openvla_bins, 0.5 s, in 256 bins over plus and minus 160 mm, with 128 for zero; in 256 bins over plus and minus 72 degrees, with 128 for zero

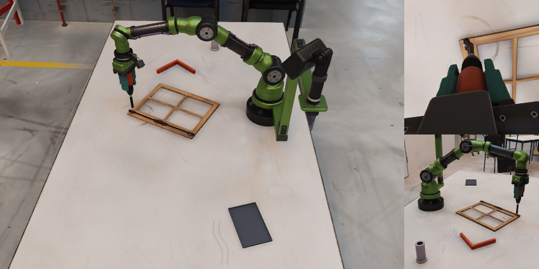R -292 -199 1510, 0 72 69, 48 -60 63, 37. Camera 1043, -1 -72 -69

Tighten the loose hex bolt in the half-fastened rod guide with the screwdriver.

129 133 130 128 128 128 0
